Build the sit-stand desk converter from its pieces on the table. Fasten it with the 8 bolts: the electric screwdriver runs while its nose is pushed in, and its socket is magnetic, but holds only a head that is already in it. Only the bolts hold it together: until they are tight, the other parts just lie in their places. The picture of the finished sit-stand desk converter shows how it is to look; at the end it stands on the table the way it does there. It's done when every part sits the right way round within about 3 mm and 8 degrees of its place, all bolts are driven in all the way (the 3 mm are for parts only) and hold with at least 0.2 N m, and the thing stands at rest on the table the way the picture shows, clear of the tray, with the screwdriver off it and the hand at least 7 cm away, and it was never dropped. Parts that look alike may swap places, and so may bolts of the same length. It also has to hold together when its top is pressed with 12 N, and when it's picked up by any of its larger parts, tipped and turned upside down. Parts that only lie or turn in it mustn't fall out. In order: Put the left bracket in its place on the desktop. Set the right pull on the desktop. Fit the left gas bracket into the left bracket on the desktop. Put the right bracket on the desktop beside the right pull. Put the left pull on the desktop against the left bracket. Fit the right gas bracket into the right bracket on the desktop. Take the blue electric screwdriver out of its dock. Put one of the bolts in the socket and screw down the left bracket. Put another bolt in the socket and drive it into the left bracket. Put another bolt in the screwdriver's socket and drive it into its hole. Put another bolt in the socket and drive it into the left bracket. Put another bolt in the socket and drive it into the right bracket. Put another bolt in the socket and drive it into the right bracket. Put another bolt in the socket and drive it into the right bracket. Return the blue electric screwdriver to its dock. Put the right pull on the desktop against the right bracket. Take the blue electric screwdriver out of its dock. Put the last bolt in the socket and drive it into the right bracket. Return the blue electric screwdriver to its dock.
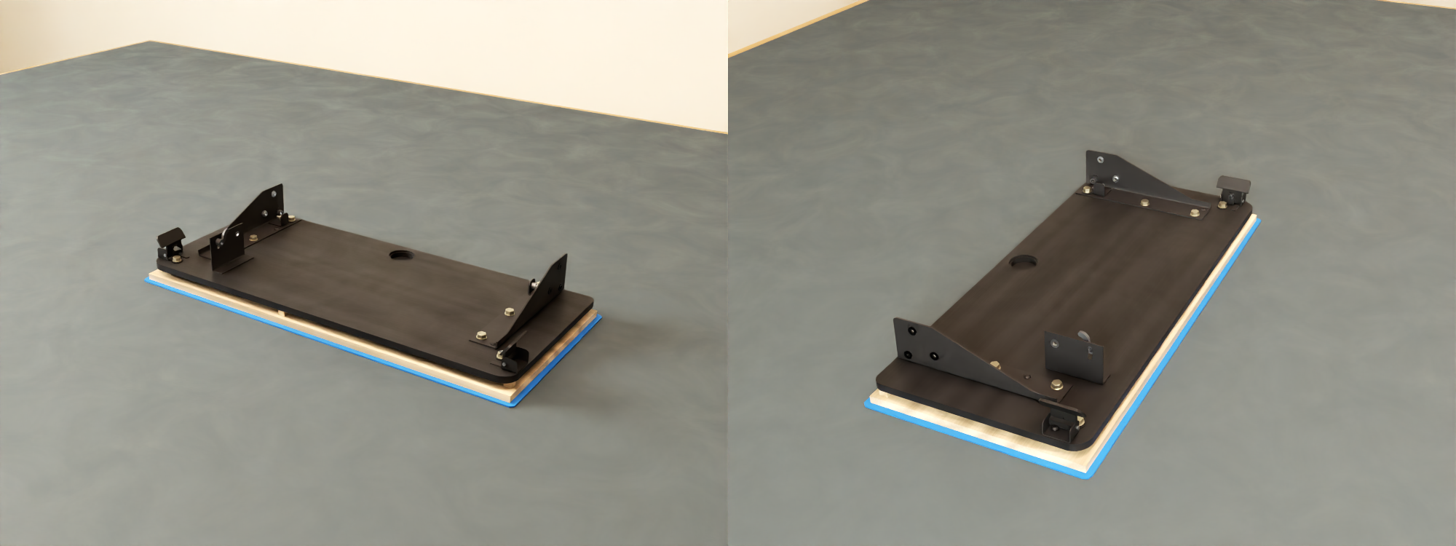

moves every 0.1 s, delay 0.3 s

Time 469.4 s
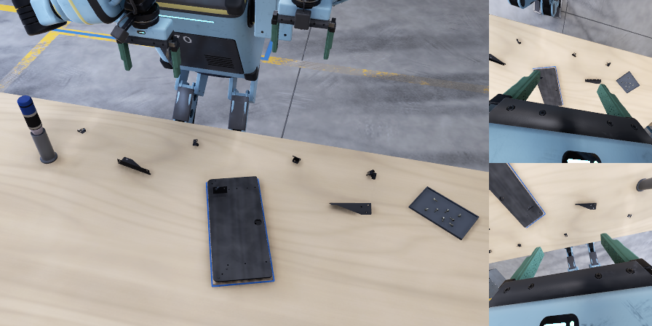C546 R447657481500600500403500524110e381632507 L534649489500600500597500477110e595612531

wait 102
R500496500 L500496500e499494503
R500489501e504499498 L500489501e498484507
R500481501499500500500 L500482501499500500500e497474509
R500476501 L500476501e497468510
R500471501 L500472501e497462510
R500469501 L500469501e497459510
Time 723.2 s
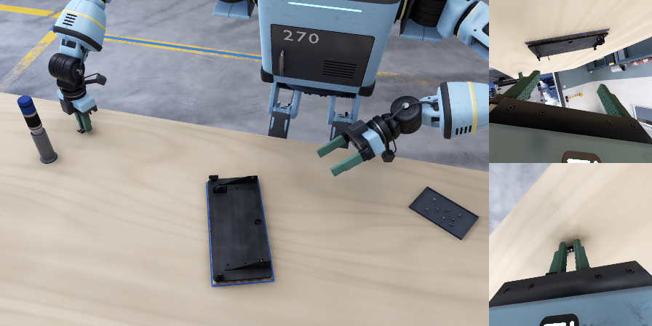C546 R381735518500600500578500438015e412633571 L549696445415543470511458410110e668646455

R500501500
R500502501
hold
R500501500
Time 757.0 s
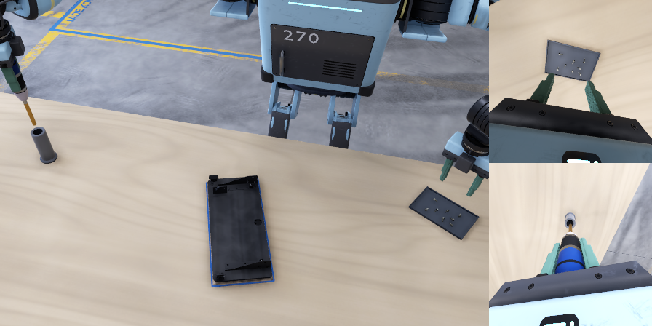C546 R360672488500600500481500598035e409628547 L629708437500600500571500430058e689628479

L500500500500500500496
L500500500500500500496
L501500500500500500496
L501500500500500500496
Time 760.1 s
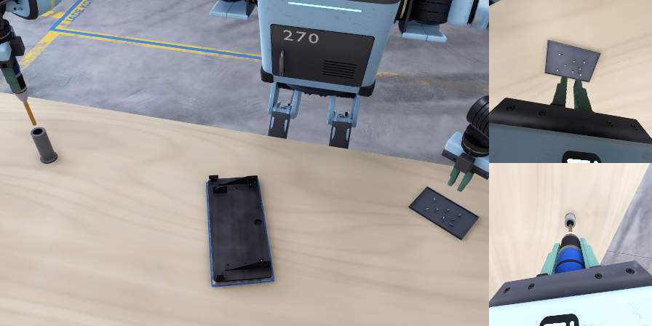C546 R360672488500600500481500598035e409628547 L629708437501600500571500430014e689628479

L500506503498483498500
L500507503498478498500
L500508503497474498500
L500511505496472498500
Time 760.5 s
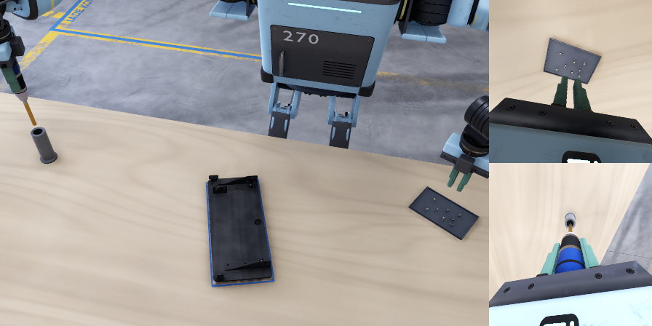C546 R360672488500600501481499598035e409628547 L629710438502600499580498440013e689629479

L500511505495471498500
L500511505495471498500
L501511505495471498500
L501510505495471499500
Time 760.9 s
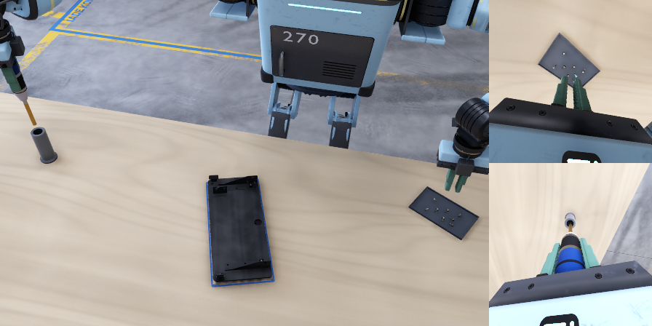C546 R360672488500600500481500598035e409628547 L629714440507600494598492482013e688631477

L500510505494471499500
L499511505494471499500
L500511505493471500500
L501510505493472500500
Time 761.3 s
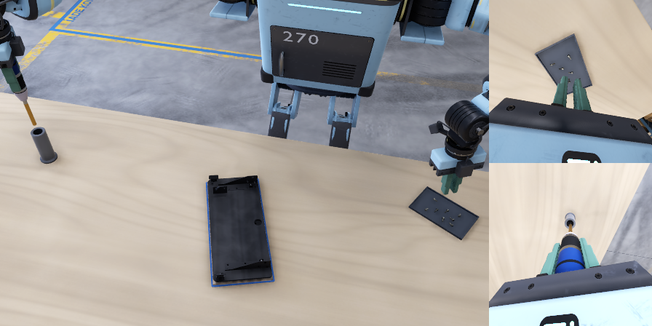C546 R360672488500600500481500598035e409628547 L629719442512599491597490521013e687632476

L500510505493473500500
L500509504493476500500
L500507504494480500500
L500505503496486501500
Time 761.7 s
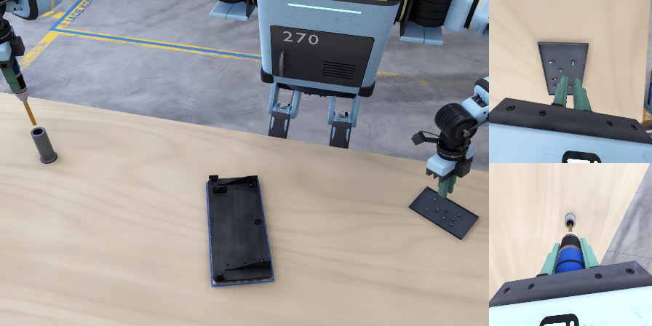C546 R360672488500600500481500598035e409628547 L629723444517598488579494561013e685635473

L500503501498491501500
L501502500499495500500
hold
hold
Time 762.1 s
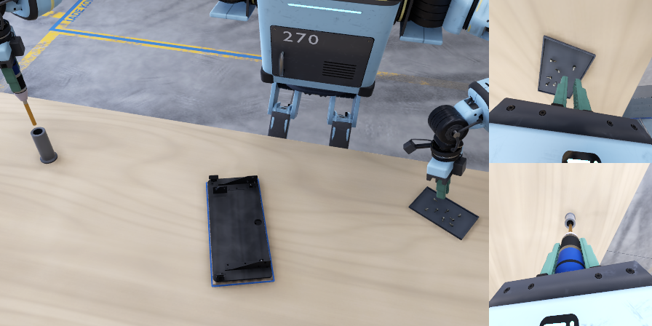C546 R360672488500600500481500598035e409628547 L629726445521597485560499580013e684637471

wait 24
L500500500500500500497
L500502500500500500506
L501504500
L501506501
L501508501
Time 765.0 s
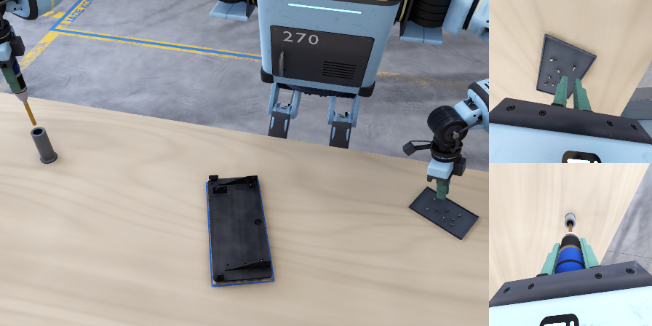C546 R360672488500600500481500598035e409628547 L629727445521597485558500582013e684638470

L501510500
L501510500
L500509500500501501500
L500507501
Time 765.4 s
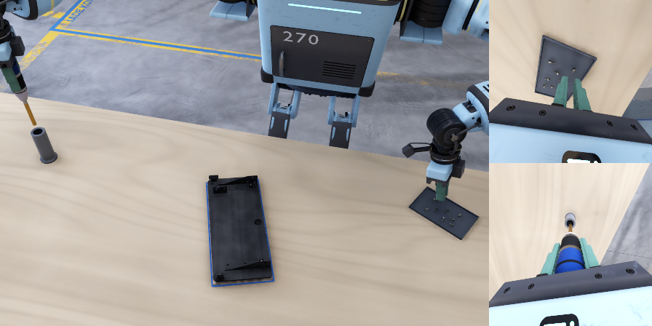C546 R360672488500600500481500598035e409628547 L629729446521597485558500582008e683639470

L500504501500500500500
L500502500
hold
L500501500
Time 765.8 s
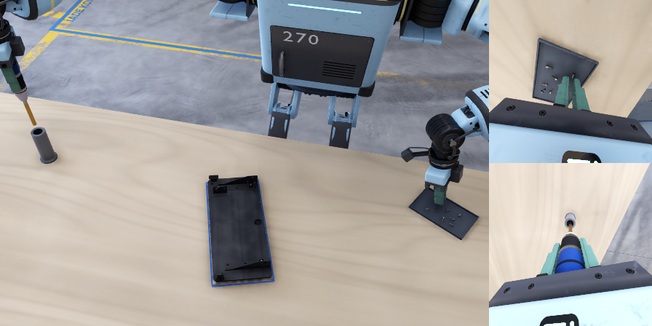C546 R360672488500600500481500598035e409628547 L629733446520597485559500581009e682640469

hold
hold
hold
hold
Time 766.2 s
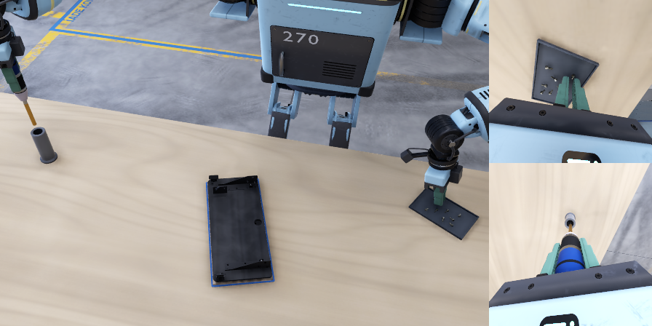C546 R360672488500600500481500598035e409628547 L629734446521597485558500581009e682640469

hold
L501501500
hold
L500501500
L499502500
hold
L500502500
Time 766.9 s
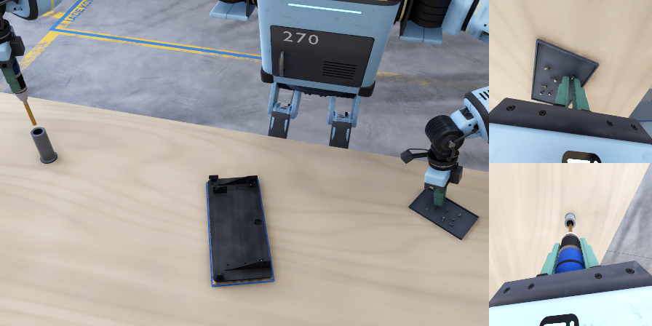C546 R360672488500600500481500598035e409628547 L630734446521597485558500581009e682640469

L500500500
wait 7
L500501500
L500501500500500500497
hold
hold
L500501500500500500497
